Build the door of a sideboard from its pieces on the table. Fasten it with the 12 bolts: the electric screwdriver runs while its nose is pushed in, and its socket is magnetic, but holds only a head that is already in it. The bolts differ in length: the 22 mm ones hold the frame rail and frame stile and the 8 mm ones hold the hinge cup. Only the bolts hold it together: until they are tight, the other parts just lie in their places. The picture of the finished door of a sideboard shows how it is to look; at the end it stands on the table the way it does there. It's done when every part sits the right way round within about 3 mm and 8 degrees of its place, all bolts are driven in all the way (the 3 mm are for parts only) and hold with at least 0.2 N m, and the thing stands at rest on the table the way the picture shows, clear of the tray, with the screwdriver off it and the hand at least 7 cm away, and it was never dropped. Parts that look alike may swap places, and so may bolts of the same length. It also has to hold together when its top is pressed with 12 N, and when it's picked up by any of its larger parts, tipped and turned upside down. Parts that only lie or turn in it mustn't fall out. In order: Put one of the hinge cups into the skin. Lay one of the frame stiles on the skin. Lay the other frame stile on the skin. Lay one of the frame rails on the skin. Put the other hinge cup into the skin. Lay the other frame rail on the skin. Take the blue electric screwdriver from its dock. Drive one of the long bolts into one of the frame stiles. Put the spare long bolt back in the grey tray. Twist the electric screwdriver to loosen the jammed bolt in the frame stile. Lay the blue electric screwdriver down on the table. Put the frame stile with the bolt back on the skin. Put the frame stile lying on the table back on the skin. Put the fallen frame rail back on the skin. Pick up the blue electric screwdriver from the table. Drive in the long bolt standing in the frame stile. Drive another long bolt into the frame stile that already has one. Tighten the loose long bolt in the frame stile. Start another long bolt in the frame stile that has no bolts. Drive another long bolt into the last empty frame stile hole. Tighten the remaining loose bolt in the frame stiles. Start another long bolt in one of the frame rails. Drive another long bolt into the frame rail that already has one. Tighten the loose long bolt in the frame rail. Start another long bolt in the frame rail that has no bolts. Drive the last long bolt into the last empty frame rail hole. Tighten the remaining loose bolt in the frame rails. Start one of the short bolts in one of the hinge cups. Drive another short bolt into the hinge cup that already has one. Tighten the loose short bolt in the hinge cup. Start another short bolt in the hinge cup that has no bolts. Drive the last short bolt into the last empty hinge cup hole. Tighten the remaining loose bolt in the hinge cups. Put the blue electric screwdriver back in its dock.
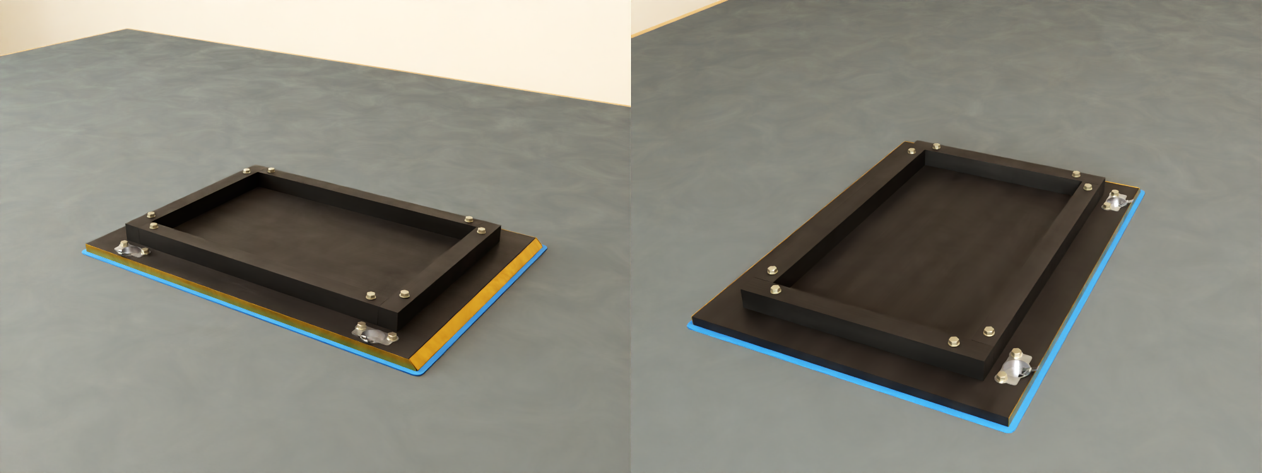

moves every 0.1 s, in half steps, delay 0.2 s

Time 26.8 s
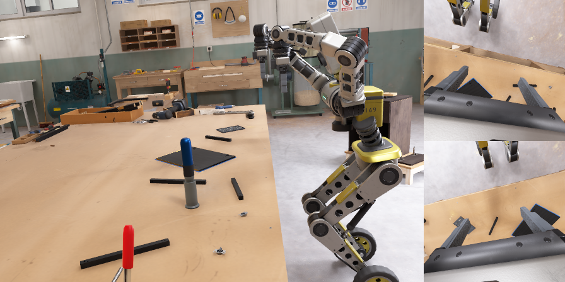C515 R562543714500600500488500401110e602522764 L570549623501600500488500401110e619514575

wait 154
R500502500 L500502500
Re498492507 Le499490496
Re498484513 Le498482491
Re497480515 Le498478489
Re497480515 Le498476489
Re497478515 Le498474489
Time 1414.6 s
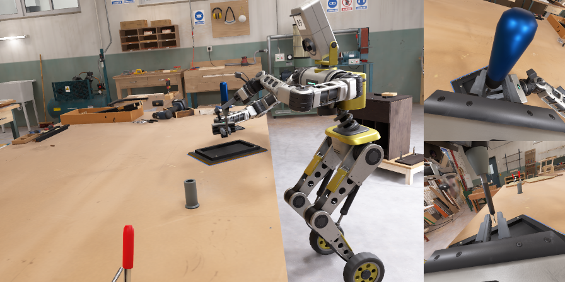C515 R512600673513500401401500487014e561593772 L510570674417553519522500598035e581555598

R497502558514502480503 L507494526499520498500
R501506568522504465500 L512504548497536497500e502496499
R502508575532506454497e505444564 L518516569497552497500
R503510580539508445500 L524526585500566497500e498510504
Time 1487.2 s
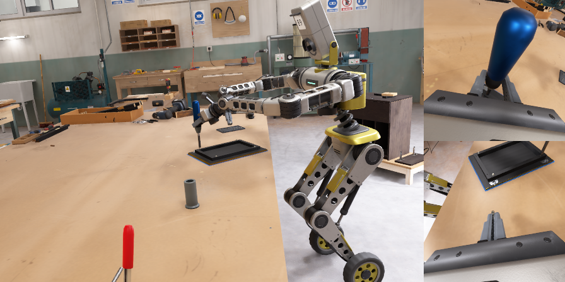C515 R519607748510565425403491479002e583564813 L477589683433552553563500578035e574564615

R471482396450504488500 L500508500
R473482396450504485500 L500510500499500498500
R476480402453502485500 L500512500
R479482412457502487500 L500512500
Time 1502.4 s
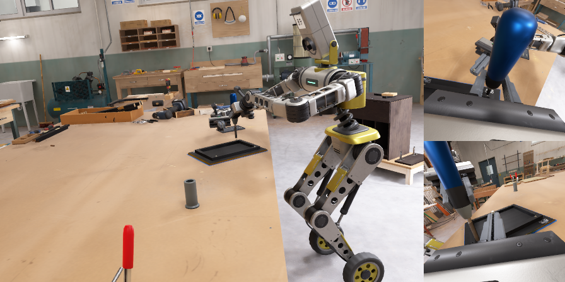C515 R508599707513500401401500487002e567586790 L523588709461552576589500546035e579566604

hold
L502498499
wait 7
L501500502
R500502500
L501502502
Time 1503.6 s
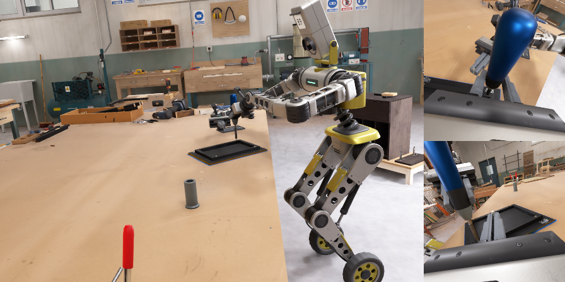C515 R508599707513500401401500487002e567586790 L523589709461552576589500546035e579567604

L501502502
L500502500
L500502500
L502502499
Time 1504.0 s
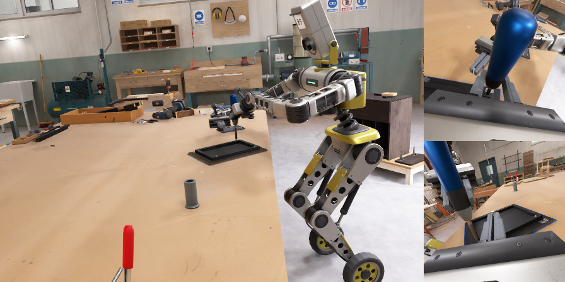C515 R508600707513500401401500487002e567586789 L523589709461552576589500546035e579567604

L502504499
L500504500
L500506500
L500508500
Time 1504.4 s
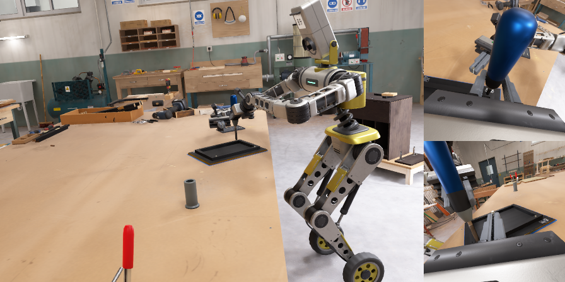C515 R508600707513500401401500487002e567586789 L523590709460552576589500546035e579567604

L500508500
L501510502
L501512502499500498500
L500512503
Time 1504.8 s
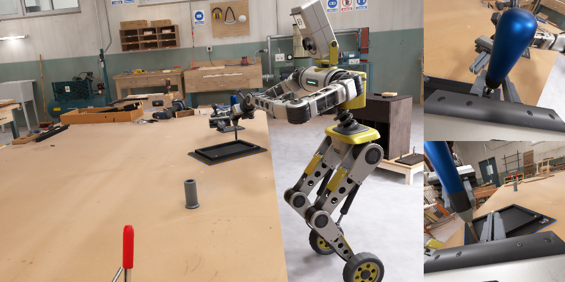C515 R508600707513500401401500487002e567586789 L523590709460552576589500546035e579568604

L498512501
L500512500499500498500
L500512500
hold
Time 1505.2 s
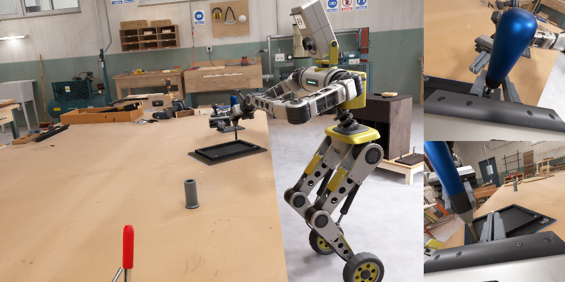C515 R508600707513500401401500487002e567586789 L523591709460552575589500546035e579568604

hold
hold
hold
hold
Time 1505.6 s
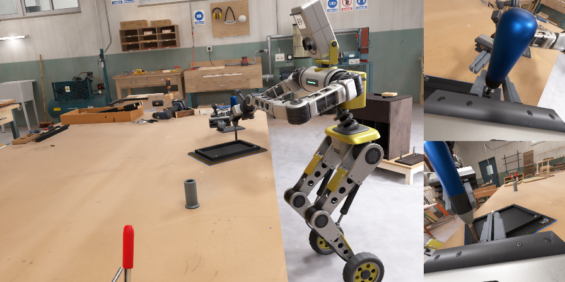C515 R509600707513500401401500487002e567586789 L523591709460552575589500547035e579568604

hold
L501510502
hold
L500510500
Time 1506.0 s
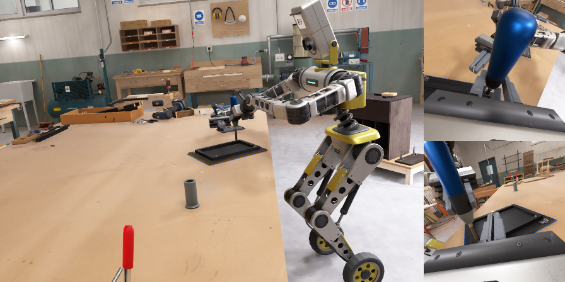C515 R508600707513500401401500487002e567586789 L523592709460552575589500546035e579568604

L500510500
L500512500
hold
hold
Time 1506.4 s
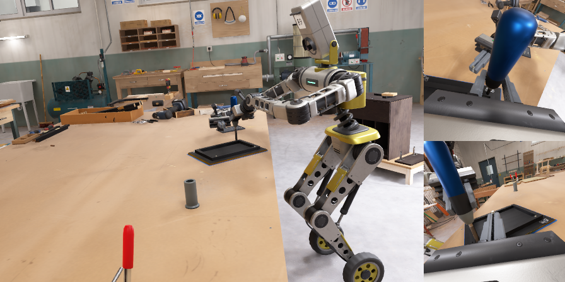C515 R508600707513500401401500487002e567586789 L523592709460552575589500546035e579568604

hold
hold
hold
L500512500
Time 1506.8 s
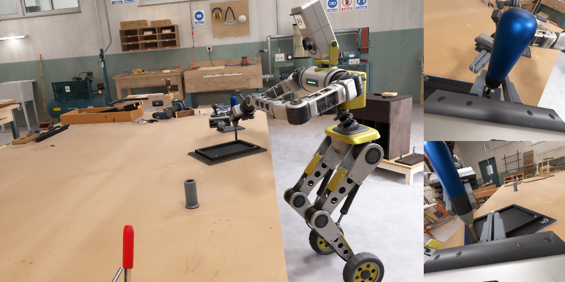C515 R508600707513500401401500487002e567586789 L523592709460552575589500546035e579568604

hold
L498512501
hold
hold
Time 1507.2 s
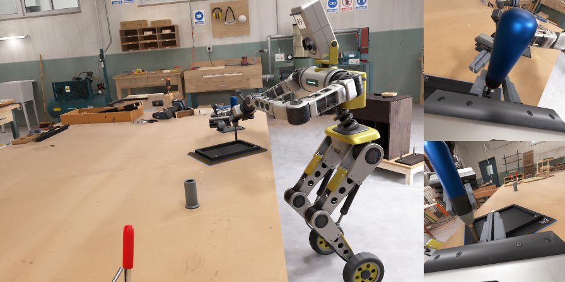C515 R508600707513500401401500487002e567586789 L523592709460552575589500546035e579568604

L500512500499500498500
hold
hold
hold
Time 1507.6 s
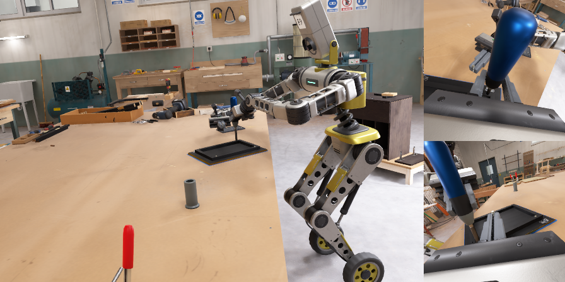C515 R508600707513500401401500487002e567586789 L523592709460553575588500547035e579568605

L500512500
hold
hold
hold
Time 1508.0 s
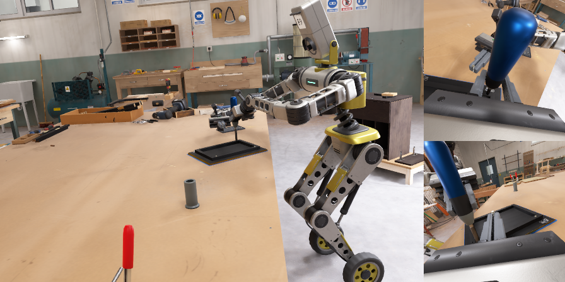C515 R508600707513500401401500487002e567586789 L523592709460552575589500547035e579568605

hold
hold
hold
hold
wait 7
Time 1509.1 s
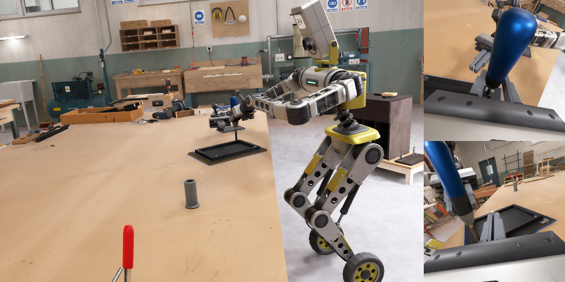C515 R509600707513500401401500487002e567586789 L523592709460552575589500547035e579568605

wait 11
L500508500
L500504500
L500496500
L503488500
L503488500
L502484499
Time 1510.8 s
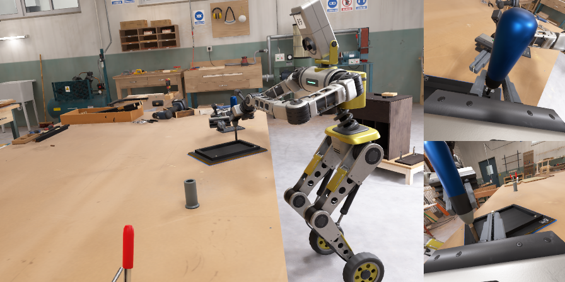C515 R508600707513500401401500487002e567586789 L523591709461553575589500547035e579568605

L502484499
hold
hold
hold
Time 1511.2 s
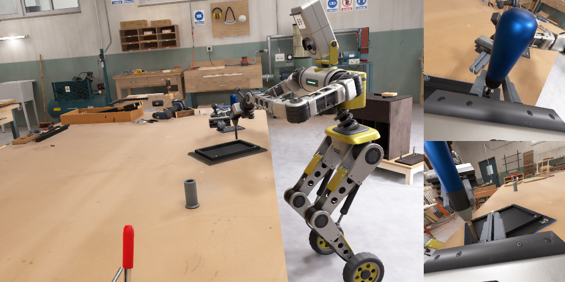C515 R508599707513500401401500487002e567586789 L523589709461553575589500547035e579567605

hold
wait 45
R502500493 L500492500
R504500480 L502484499
R506500458 L499468493500494500500
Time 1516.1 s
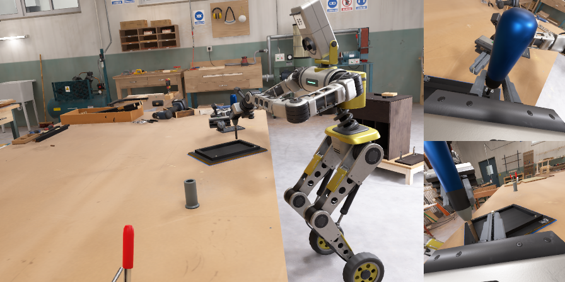C515 R508600707513500401401500487002e567586789 L523589709461553575589500546035e579567605

R506500437 L494452481497486500500e498464491
R509500416 L487440464496472498500
R511500403 L478436445497456497500
R513500402 L474434427499442498500
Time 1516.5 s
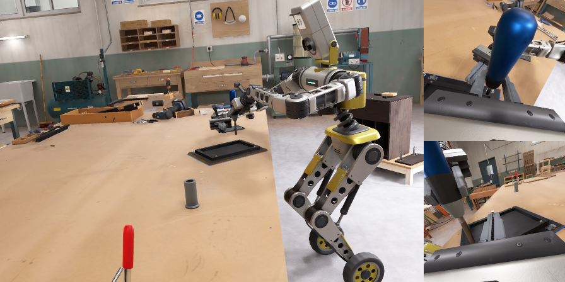C515 R509600697513500401401500487002e566588786 L522582706456555571585500553035e579563604

R511502411500500500500 L471434414498436501500
R508502432 L469438413500434503500
R505500456 L469446416504436505500
R503498479 L475460429502448506500
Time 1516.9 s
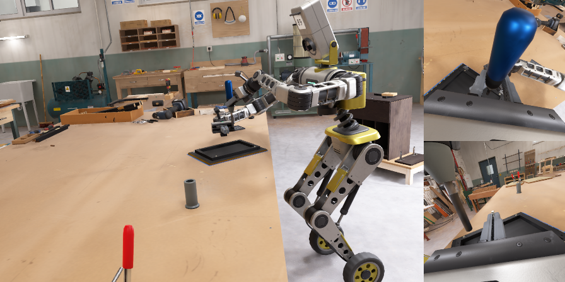C515 R512600679513500401401500487002e562591777 L517570693434556550561500579035e580554600

L483478446502462506500
R502500499 L489494469501478504500e500490500
Re495496504 L494506487500490500500
L499506496e500500500
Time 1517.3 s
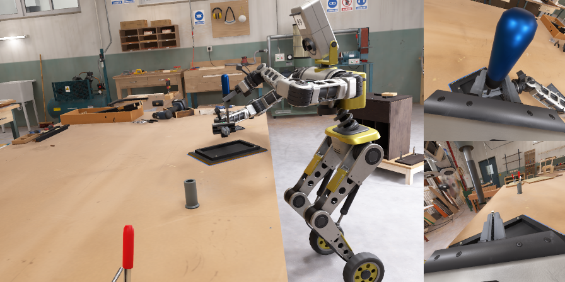C515 R512600673513500401401500487002e561592773 L512562677417552521525500597035e580550599

hold
L500494500500500503500
hold
L500500500
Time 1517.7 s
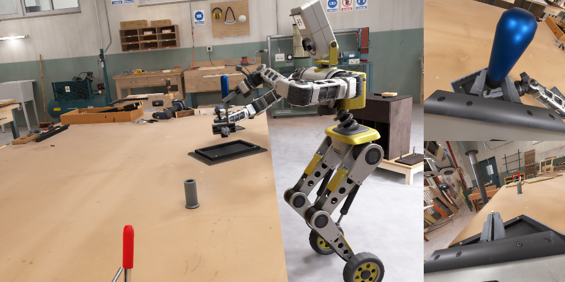C515 R512600673513500401401500487002e560591774 L511563676417553519522500597035e580550599

hold
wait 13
L500502497
L498506494
L496512493
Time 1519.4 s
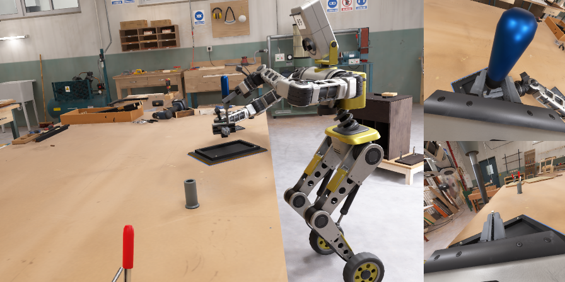C515 R512600673513500401401500487002e560591774 L511563676417552519522500597035e580550599

L495516494
L496518495
L497516497
R500498500 L499510498
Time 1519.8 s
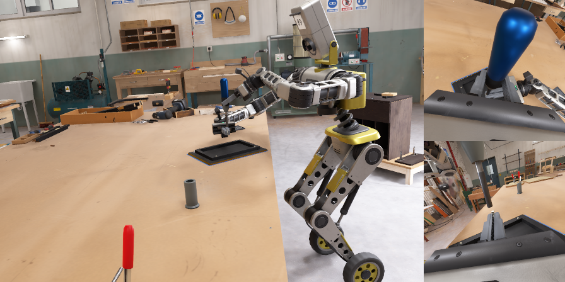C515 R512600673513500401401500487002e560591774 L510566675417552519522500597035e581552598

L500508500
L502506499
L502506499
L502506499
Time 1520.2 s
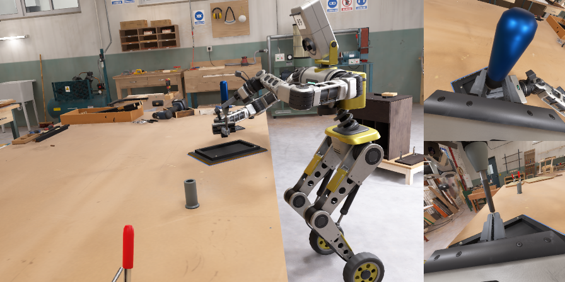C515 R512600673513500401401500487002e560591774 L510569674417552519522500597035e581553598

L500508500
L500510500499500498500
L499512498
L500510500
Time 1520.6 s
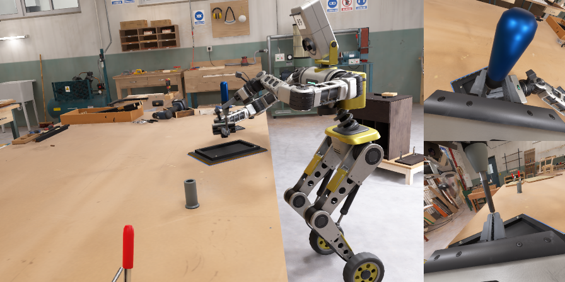C515 R512600673513501401401500487003e560591774 L510570674417552519522500597035e582554598

L500510500
L500506500
L500506500500500497500
L500504500
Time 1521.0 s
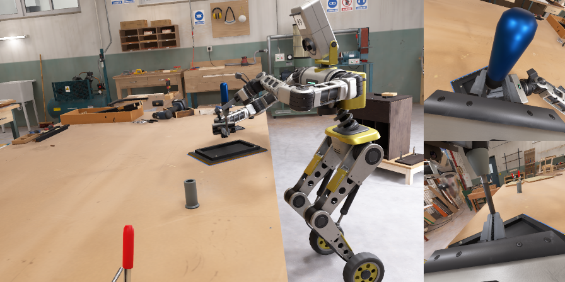C515 R512600673513501401401500487002e560591774 L510570674417552519522500597035e582555598

hold
L501502502500500500500
L503500500
L500500500500500500500
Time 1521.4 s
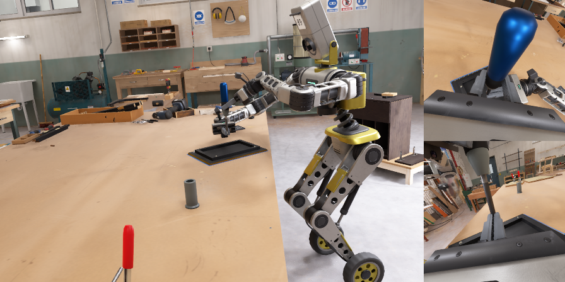C515 R512600673513501401401500487002e560591774 L510570674417553519522500597035e581554598

L500500500
hold
hold
hold
hold
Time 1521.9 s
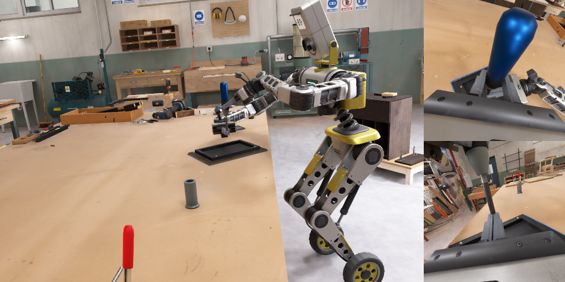C515 R512600673513501401401500487001e560591774 L510570674417552519522500598035e581554598

hold
hold
hold
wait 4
R502498499499500498513
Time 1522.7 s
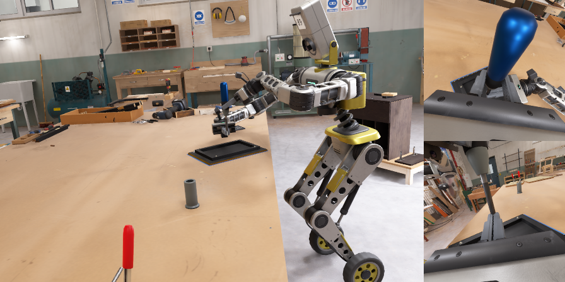C515 R512600673513501401401500487001e560591774 L510570674417552519522500597035e581554598

hold
R501502502
hold
hold
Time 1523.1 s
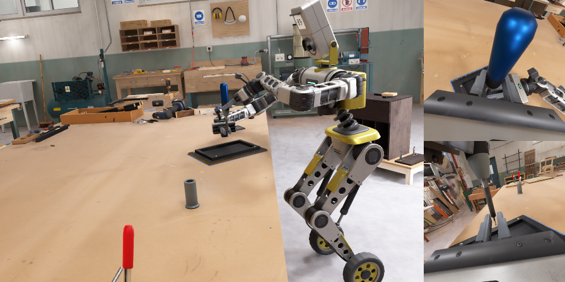C515 R513599673513500401401500487014e560591774 L510571674417553519522500598035e581555598

R500502500 L500492500
L500490500
hold
hold
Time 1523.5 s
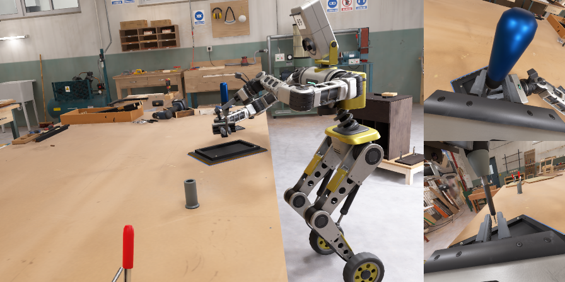C515 R513600673513500401401501487014e560591774 L510570674417553519522500597035e581554598

hold
hold
hold
hold
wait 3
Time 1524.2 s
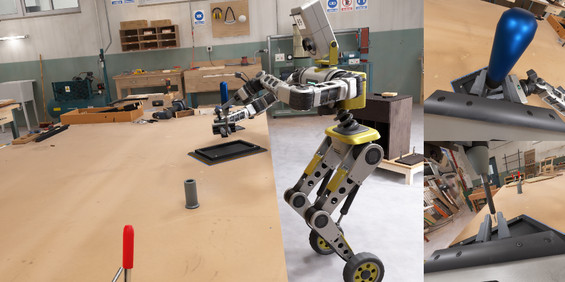C515 R513600673513500401401501487014e560591774 L510569674417552519522500597035e581554598

hold
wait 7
R500500503
R499500508 L503494500
R500500521502500499500 L502492499
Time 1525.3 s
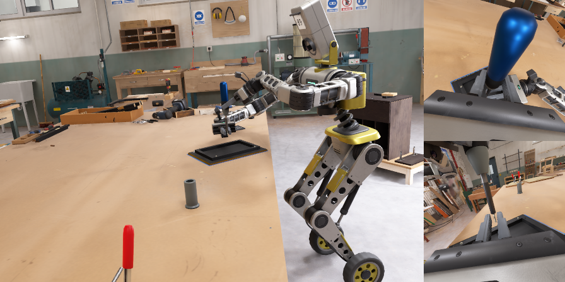C515 R513600673513500401401501487014e560591774 L510569674417552519522500597035e581554598

R500500540506500492500 L496490495501502502500
R502502554513502481500 L488492486500506500500
R507506566522504468500 L478500471500510500500
R512510572532506454500 L466508455500516500500
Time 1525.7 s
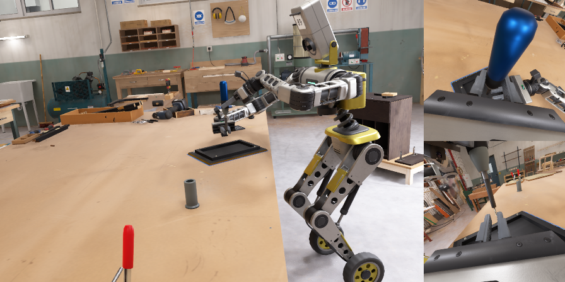C515 R512600679513503401401505488014e561590777 L509568674417552520523500597035e582554597

R516512576538508443500 L455520441500520500500e533506461
R517512578541512441500 L447524435500524500500
R517512581543518439500 L445526431500526500500
R517514581543522439500 L447526430500526500500
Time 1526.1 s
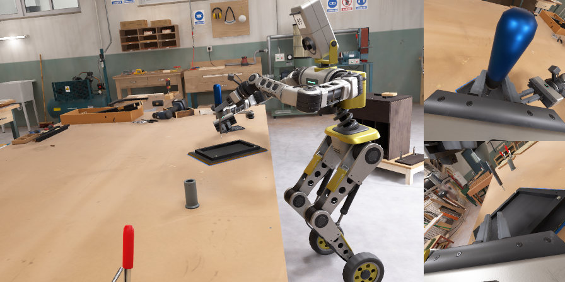C515 R515602694512522403409541499014e564580790 L501571664421553530535500594035e587555591

R517510581542526442500 L449524435500522503500
R517510581541530443500 L455526449501518504500
R516510579542534445500 L470528465500512503500
R517512581542538448500 L484528479498508501500
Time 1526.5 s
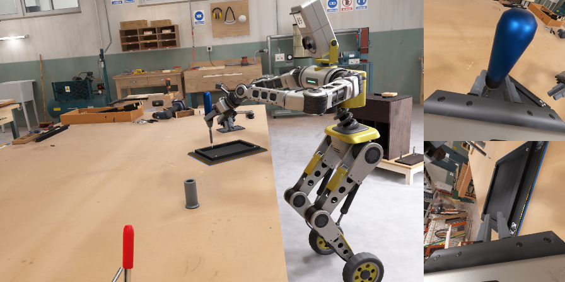C515 R518605712510547412436571531014e569566801 L490577650427553544551499586035e591556587

R517510581542542451500 L495520491
R517510581540546452500 L500512497
R518510582540548455500
R520510584540550460500
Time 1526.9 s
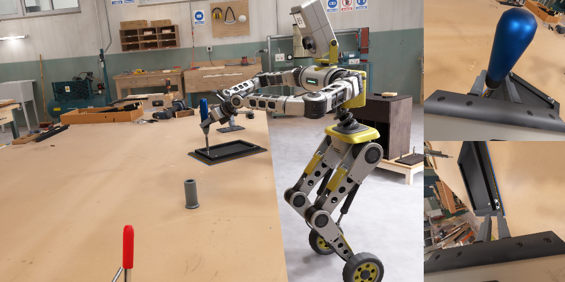C515 R522607729508568428478572566014e575558808 L487583646429552547556500583035e590560588

R515510585540554463500
R514508583539558466500
R517508583540560470500
R517506583539562474500
